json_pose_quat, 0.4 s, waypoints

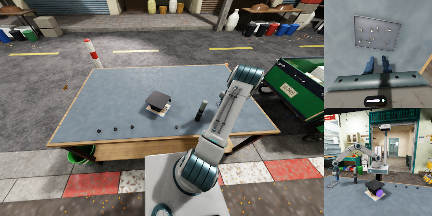R 515 -406 63, -1 0 -100, -96 -26 0, 22. Base. Camera -2 143 752, 62 -6 -78, -10 -99 0
{"arm": {"position": [0.515, -0.406, 0.063], "rotation": [0.000, -0.795, 0.607, 0.003], "gripper": 0.022}, "base": [0.000, 0.000, 0.000]}

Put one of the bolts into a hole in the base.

{"arm": {"position": [0.526, -0.469, 0.053], "rotation": [0.007, -0.788, 0.615, 0.009], "gripper": 0.030}}
